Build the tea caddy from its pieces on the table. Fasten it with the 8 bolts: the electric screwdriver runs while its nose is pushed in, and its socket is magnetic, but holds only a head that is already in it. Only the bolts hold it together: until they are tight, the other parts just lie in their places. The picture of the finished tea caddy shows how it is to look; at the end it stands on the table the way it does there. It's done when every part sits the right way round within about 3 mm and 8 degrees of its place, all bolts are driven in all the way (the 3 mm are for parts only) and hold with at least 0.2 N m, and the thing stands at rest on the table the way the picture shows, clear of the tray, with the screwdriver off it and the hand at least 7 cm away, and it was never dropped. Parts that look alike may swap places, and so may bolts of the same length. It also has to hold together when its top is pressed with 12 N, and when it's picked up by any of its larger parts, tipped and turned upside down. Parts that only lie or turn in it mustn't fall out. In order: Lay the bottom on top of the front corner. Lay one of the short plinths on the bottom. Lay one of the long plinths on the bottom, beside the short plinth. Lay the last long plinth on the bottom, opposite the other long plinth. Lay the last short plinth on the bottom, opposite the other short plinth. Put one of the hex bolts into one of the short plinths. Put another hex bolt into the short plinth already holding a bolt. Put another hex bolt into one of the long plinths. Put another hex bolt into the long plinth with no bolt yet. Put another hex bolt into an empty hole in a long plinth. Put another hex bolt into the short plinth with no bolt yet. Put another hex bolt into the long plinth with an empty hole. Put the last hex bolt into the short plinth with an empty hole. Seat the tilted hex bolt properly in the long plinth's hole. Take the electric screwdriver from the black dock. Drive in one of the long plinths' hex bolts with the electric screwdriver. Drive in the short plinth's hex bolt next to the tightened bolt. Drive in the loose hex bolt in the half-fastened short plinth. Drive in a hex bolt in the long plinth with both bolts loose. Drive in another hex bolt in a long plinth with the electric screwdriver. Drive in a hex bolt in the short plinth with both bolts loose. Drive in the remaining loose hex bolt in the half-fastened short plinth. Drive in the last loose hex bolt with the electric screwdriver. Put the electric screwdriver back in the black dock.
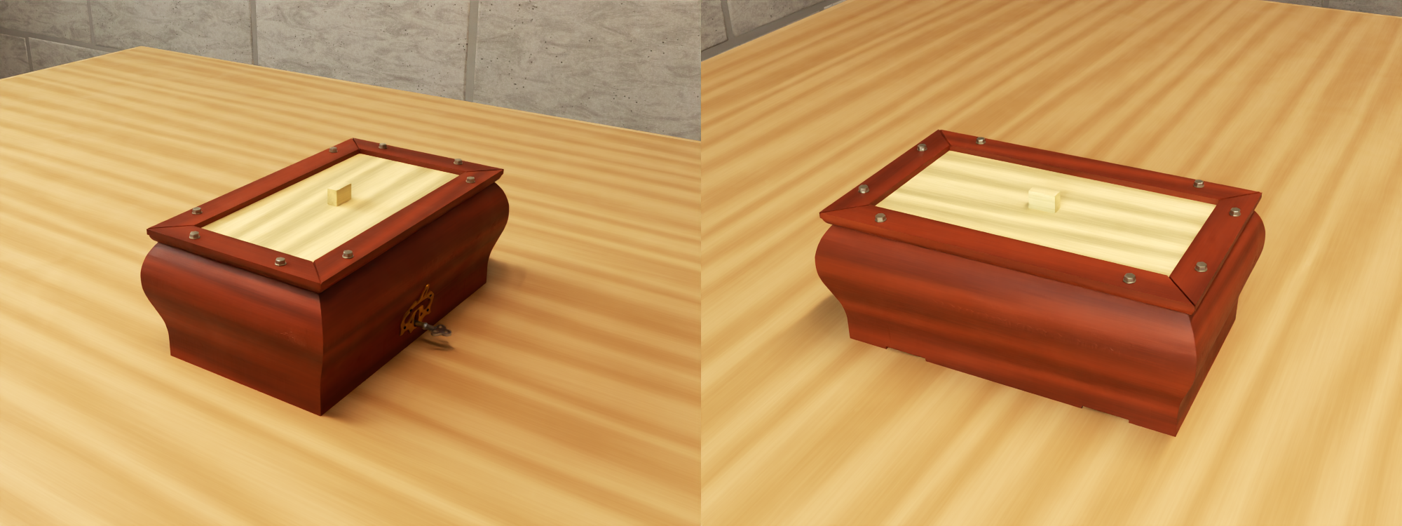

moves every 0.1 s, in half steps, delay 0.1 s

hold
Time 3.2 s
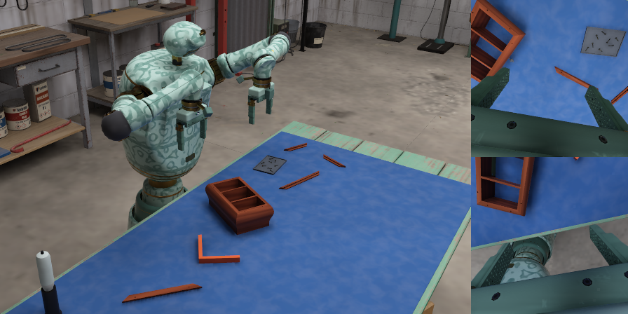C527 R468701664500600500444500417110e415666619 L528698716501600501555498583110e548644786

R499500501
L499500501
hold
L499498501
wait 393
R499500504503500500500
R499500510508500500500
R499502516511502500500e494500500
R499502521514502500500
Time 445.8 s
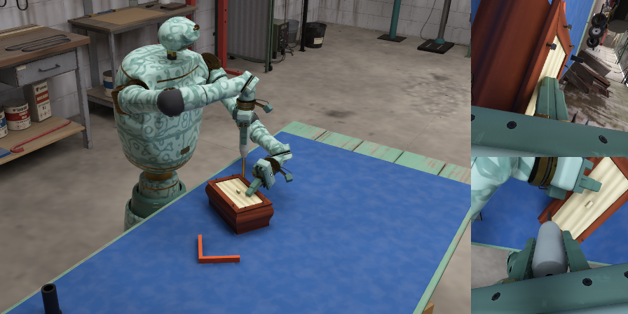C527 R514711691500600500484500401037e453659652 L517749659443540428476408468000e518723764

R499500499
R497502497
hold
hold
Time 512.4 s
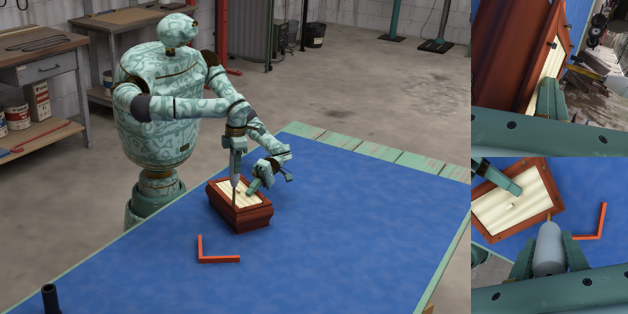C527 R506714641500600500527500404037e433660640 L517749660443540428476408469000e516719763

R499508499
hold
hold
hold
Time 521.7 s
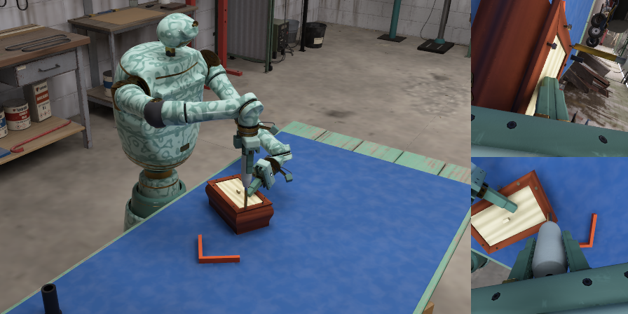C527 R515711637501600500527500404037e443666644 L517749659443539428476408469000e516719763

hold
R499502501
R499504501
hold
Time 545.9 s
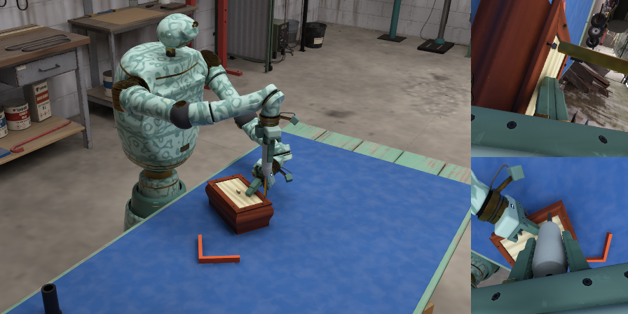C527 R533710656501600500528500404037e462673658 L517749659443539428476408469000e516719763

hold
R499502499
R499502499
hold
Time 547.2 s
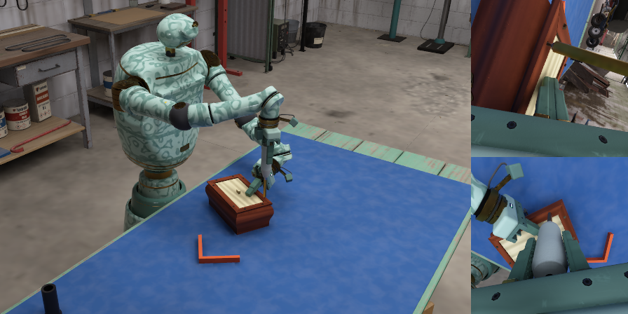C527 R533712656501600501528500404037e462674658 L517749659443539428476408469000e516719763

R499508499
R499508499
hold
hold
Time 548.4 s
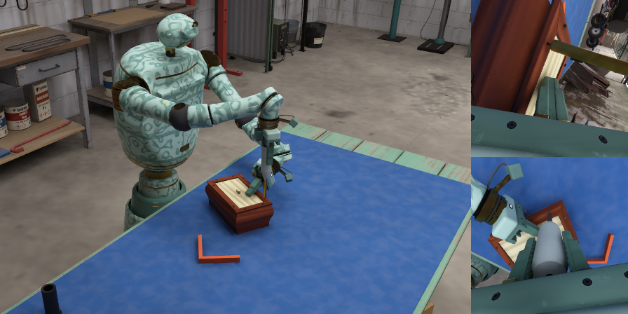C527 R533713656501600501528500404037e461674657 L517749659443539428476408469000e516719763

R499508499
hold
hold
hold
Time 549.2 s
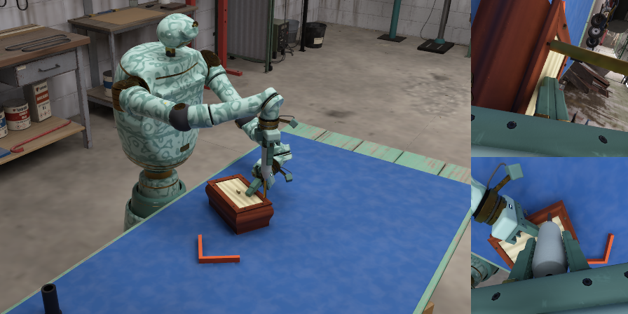C527 R533713656501600501528500404037e462674658 L517749659443539428476408469000e516719763

R499508499
hold
hold
R499508499
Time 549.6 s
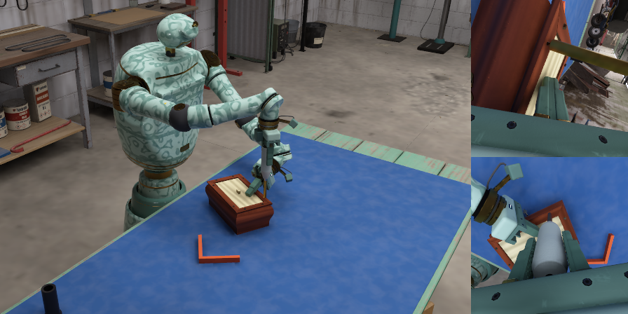C527 R533713656501600501528500404037e461675657 L517749659443539428476408469000e516719763

hold
hold
R499508499
hold
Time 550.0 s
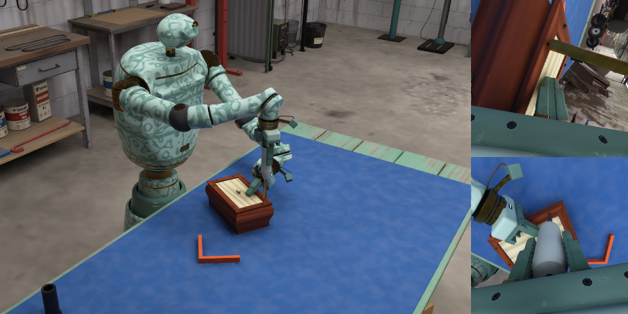C527 R533713656501600501528500404037e461675657 L517749659443539428476408469000e516719763

hold
hold
R499508499
hold
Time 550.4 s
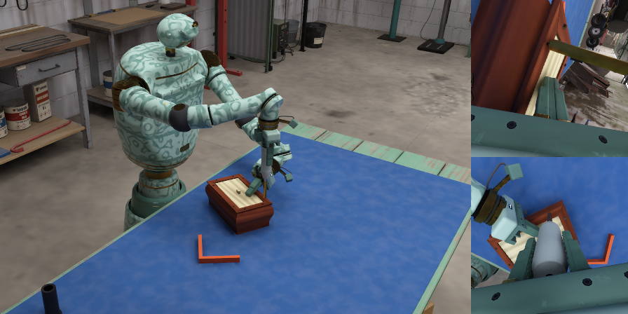C527 R533713656501600501528500404037e461675657 L517749659443539428476408469000e516719763

hold
R499508499
hold
R499508499500502503500
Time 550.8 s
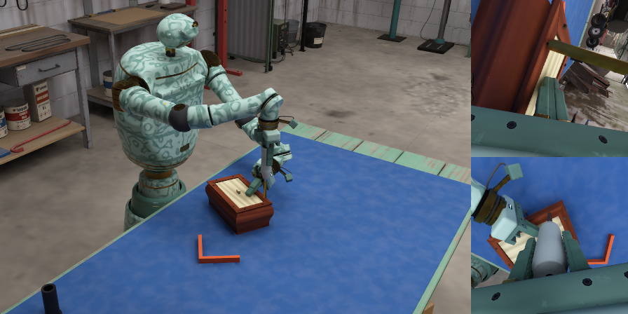C527 R533714656501600501528500404037e461675657 L517749659443539428476408469000e516719763

hold
hold
hold
hold
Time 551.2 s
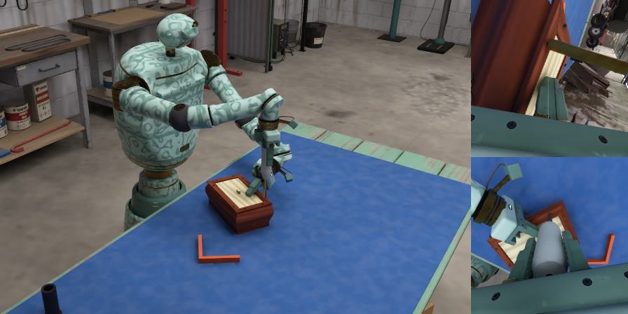C527 R533714656501600501527500404037e461675657 L517749659443539428476408469000e516719763

R499508499
hold
hold
R497508500
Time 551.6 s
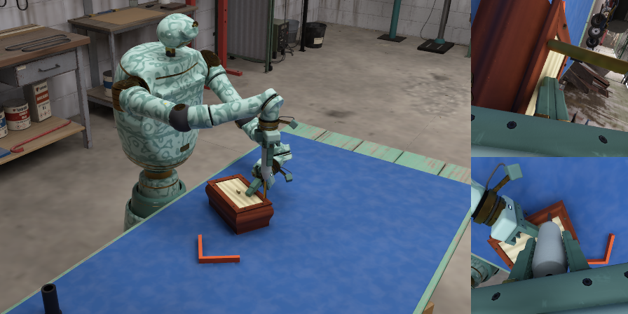C527 R533714656501600501527501404037e461675657 L517749659443539428476408469000e516719763

hold
R499508499
R499508499
hold
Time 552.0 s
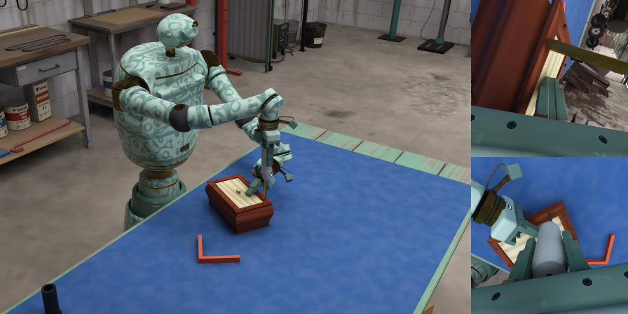C527 R533714656501600501527500404037e461675657 L517749659443539428476408469000e516719763

hold
hold
R499508499
R499510499
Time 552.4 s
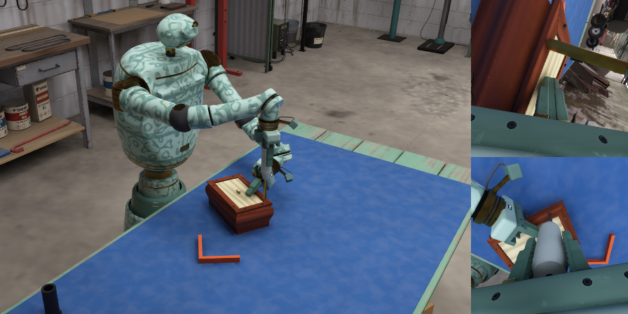C527 R533714656501600501527500404037e461675657 L517749659443539428476408469000e516719763

hold
hold
hold
hold
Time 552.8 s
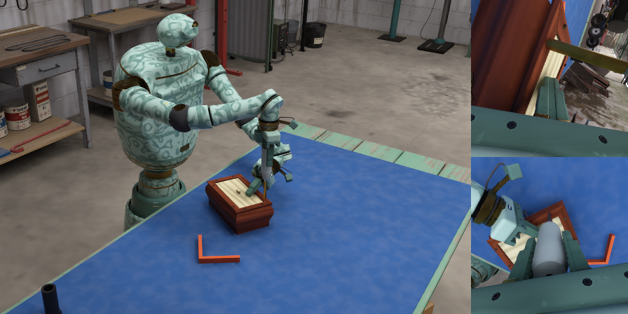C527 R533714656501600501528500404037e461675657 L517749659443539428476408469000e516719763

hold
hold
hold
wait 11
Re497496497
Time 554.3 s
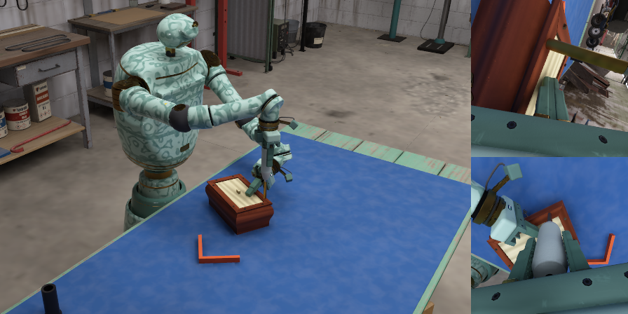C527 R533714656501600501527500404037e462675657 L517749659443539428476408469000e516719763

Le499496499
hold
hold
hold
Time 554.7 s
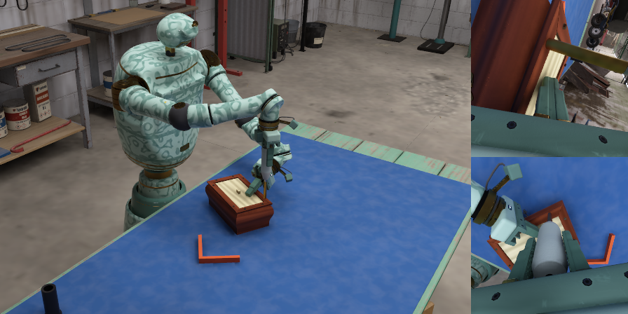C527 R533714656501600501527500404037e461674657 L517749659443539428476408469000e516719763

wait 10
R497502500499496501500
R499490499499490501500
R497474497501490501500
R497456497
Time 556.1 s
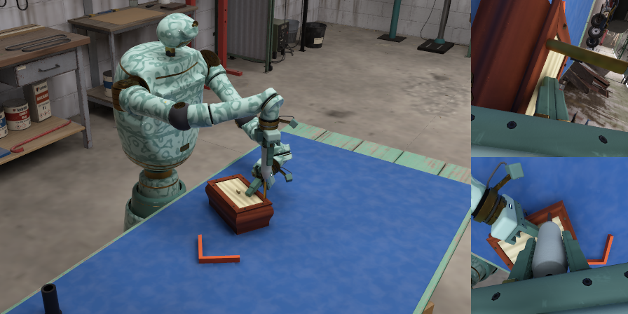C527 R533713656501600500531500405037e461673657 L517749659443539428476408469000e516719763

R499452499 L499502501
R500470500 L499496501
R499486501 L501486504
R499492501 L506474508
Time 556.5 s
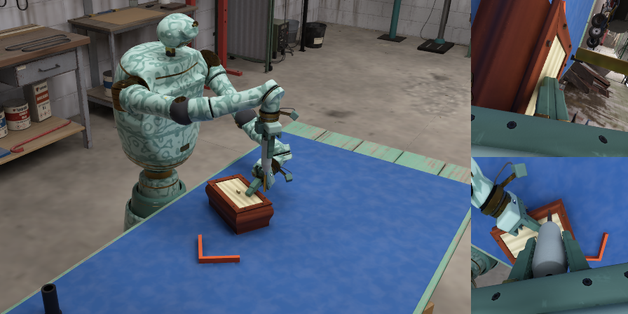C527 R533706655500600501533501405037e462669659 L517748659443540428476408468000e516719763

L517466525
L531460545
L544456560
L553452569
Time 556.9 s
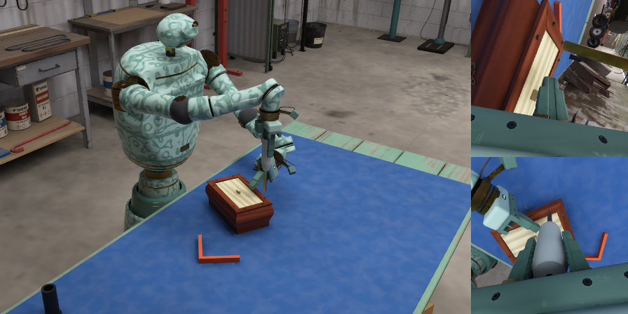C527 R533705655500600501533501405037e462668659 L522742665444541428476409468000e520720769

L550456572501502499500
L546460570506502497500
L540470573515500490500
L530484578525500480500e546470559
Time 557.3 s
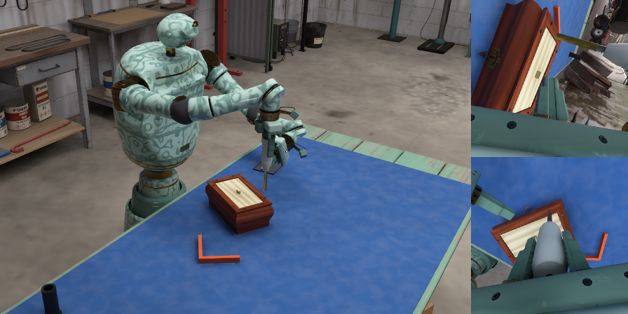C527 R533705655500600501533501405037e462668659 L533733680444543429474410466000e529720781

L525496583535502473500
L519502586542502469500
L516506586546502464500
L516506586548502463500
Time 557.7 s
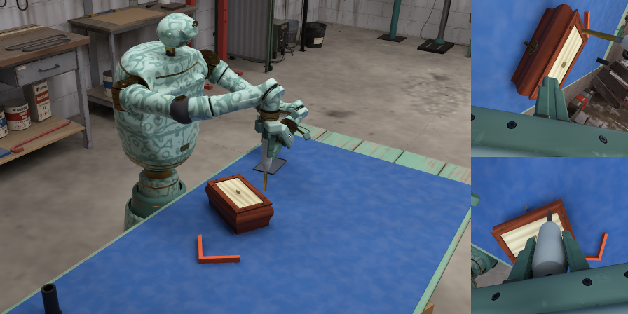C527 R533705655500600501533501405037e462668659 L539731697456568442459427445000e538713794

L518506588549502464500
L519506589549500464500
L520504588546500464500
L518502582544502467500
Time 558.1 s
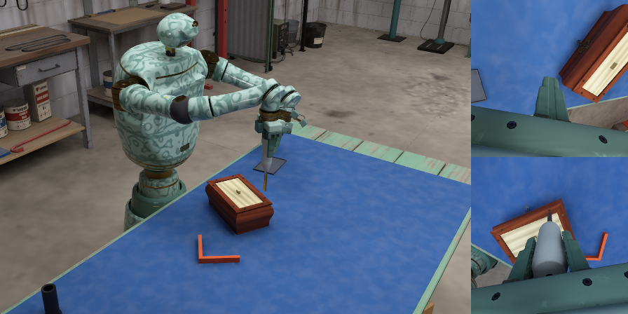C527 R533705655500600501533501405037e462668659 L543733716479593471443464426000e545700801

L512500568537502474500
L509500551527500481500
L504500530517500489500
L502498513
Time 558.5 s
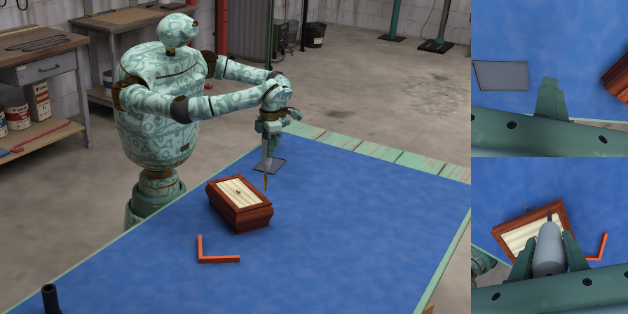C527 R533705655500600501533501405037e462668659 L546733730498600496439496421000e548691803

L499498504
hold
hold
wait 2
B499496500
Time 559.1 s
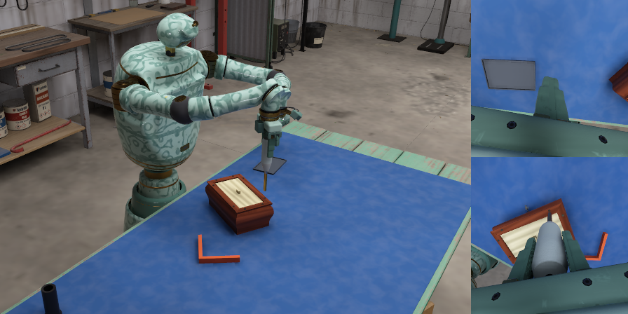C527 R533705655500600501533501405037e462668659 L546733732500600499439500421000e548690803

B499489500
B498483500
B497477500
B496471500
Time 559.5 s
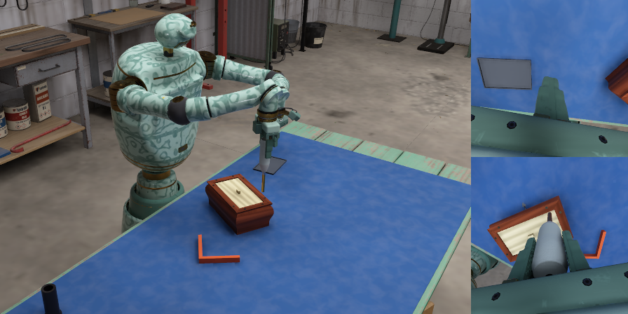C527 R530705652500600501533501405037e459668656 L543733728500600499439499421000e545690800

B496465501
B495460501
B494455500
B494451500
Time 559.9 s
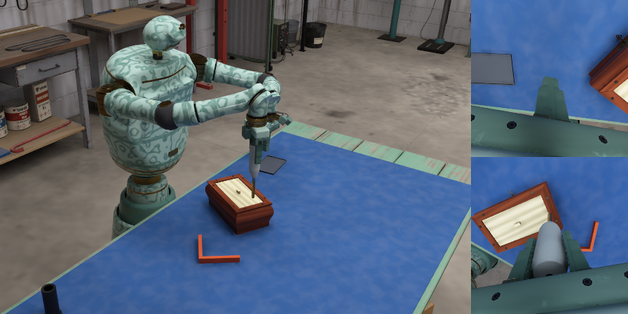C527 R521705641500600501533501406037e450668644 L534733717500600499439499421000e535690789

B493446500
B493443500
B493441501
B492439501
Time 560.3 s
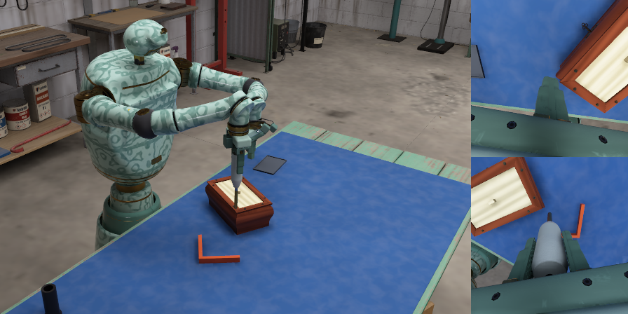C527 R505705623500600501533501406037e435668627 L518733700500600499439500421000e520690771

B492439500
B492437500
R497496500 B492437501
B492439501
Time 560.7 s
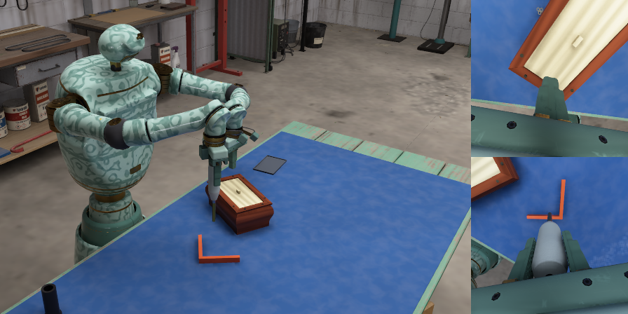C527 R488705603500600501533501406037e417668606 L501733679500600499439499421000e502690751

B492440500
B493443500
B493446501
B494449501
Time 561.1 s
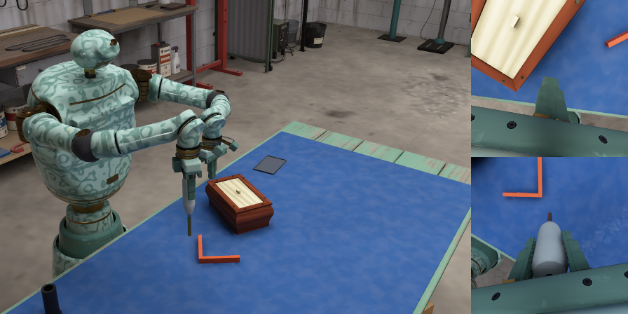C527 R471705583500600501533501406037e400668586 L484733659500600499439500420000e485690731

B494454500
B494458500
B495463500
B496468500
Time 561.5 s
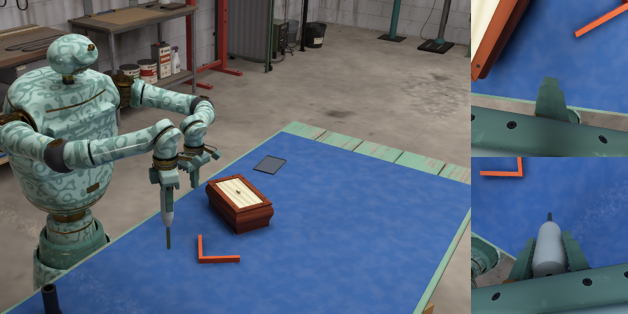C527 R457705567500600501533501406037e387668571 L470733644500600500440500420000e472690715

B497475500
B498481500
B499488500
B499494500
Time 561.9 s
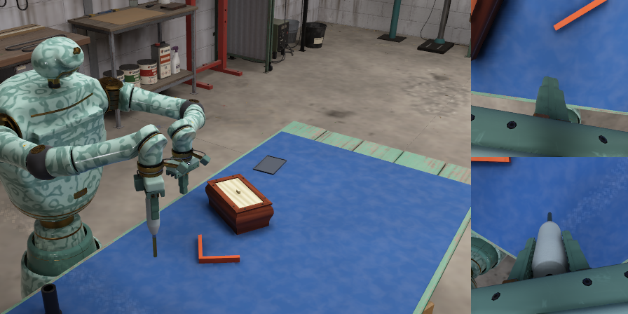C527 R450705558500600501533501406037e379668562 L462733635500600500440500420000e464690706

hold
hold
hold
hold
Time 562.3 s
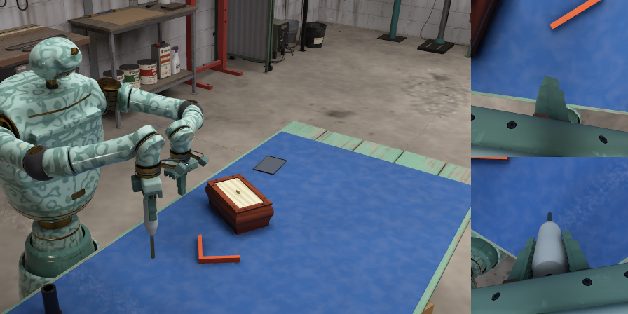C527 R449705557500600501533501406037e378668560 L462733634500600499440500420000e463690705

hold
hold
hold
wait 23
R493496499
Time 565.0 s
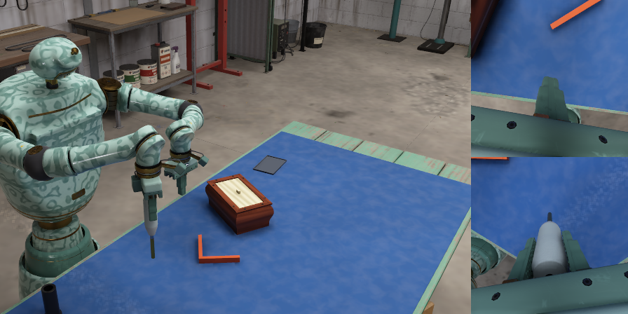C527 R449705557500600501533501406037e378668561 L462733634500600499440500420000e463690705

R482496496
R463496489
R445498482
R431498474
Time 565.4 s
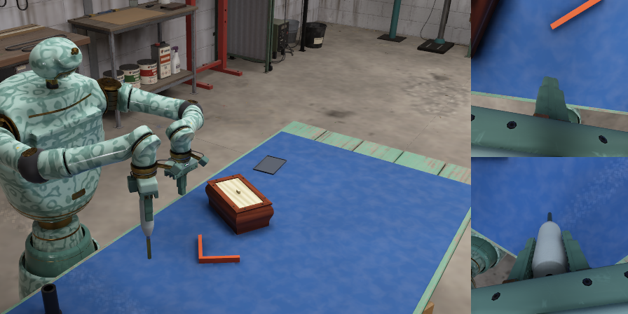C527 R445705556500600501533501406037e374669556 L462733634500600499440499420000e463690705

R418498467
R411498465
R408498468
R408496468
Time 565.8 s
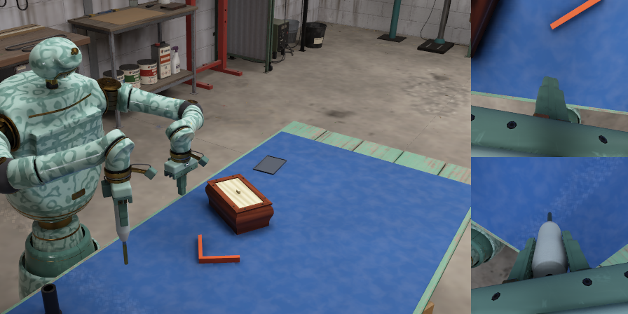C527 R428706549501600501533500406037e358670544 L462733634500600499440499420000e463690705

R412494470
R411494468
R408496465
R408496468500500500500
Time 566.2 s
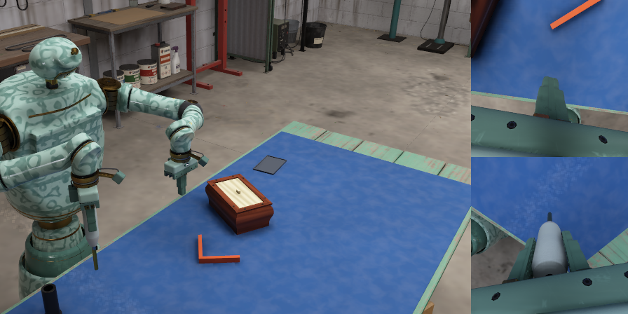C527 R409705542501600501533500406037e339670537 L462733634500600499440499420000e463690705

R409496470
R415498472
R425500474
R443504481
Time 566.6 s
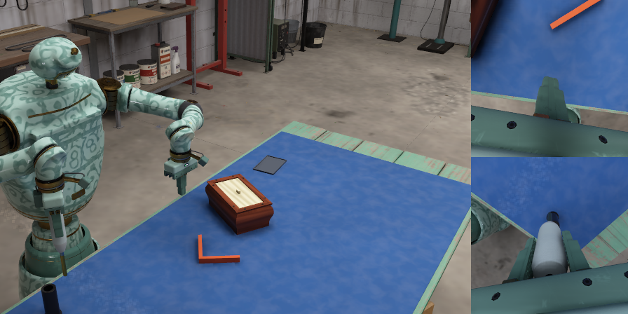C527 R390706536501600501533500406037e319671534 L462733634500600499440499420000e463690705

R462508488
R482508493
R494504497
R497500500
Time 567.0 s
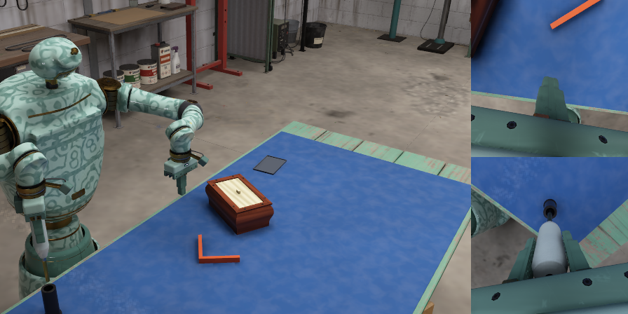C527 R381708532501600501533501406037e311673535 L461733634500600499440500420000e463690705

hold
hold
hold
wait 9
R500502500
